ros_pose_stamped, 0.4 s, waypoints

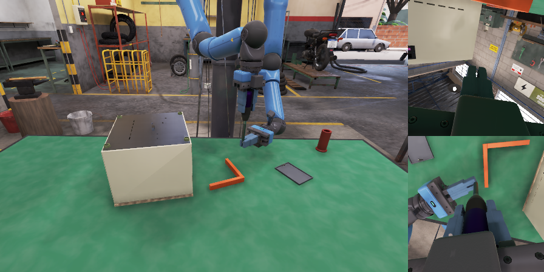R 529 109 252, 0 0 -100, 58 -81 0, 31. L 522 116 110, 77 -64 0, 64 77 1, 3. Base. Camera 1218 66 492, -88 -13 -46, -15 99 1
right_pose: {position: {x: 0.5293, y: 0.1093, z: 0.2519}, orientation: {x: -0.952, y: -0.307, z: 0.000, w: 0.000}}
right_gripper: {position: 0.0313}
left_pose: {position: {x: 0.5221, y: 0.1158, z: 0.1104}, orientation: {x: 0.245, y: 0.665, z: -0.239, w: 0.664}}
left_gripper: {position: 0.0027}
base: {forward: 0.0000, left: 0.0000, turn_left: 0.000}

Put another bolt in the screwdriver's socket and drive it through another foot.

right_pose: {position: {x: 0.5289, y: 0.1102, z: 0.2588}, orientation: {x: -0.952, y: -0.308, z: 0.001, w: -0.001}}
right_gripper: {position: 0.0214}
left_pose: {position: {x: 0.5224, y: 0.1158, z: 0.1121}, orientation: {x: 0.246, y: 0.664, z: -0.239, w: 0.664}}
left_gripper: {position: 0.0053}
